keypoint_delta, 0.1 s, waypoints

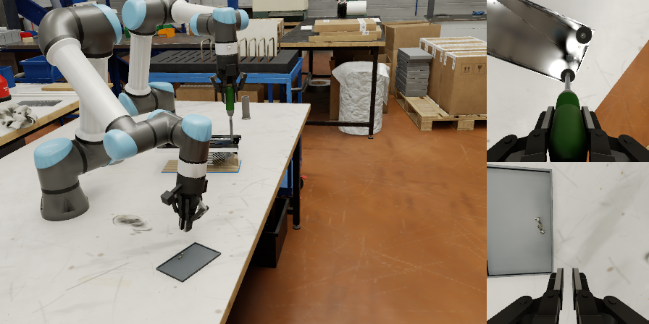R -186 629 1111, -19 98 -1, -79 -15 60, 10. L -67 412 1612, 1 100 -1, 96 0 28, 30. Camera 703, -2 38 92, 100 4 0

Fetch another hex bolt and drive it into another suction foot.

R486503473522501503515504491 L500499500471501492529500509
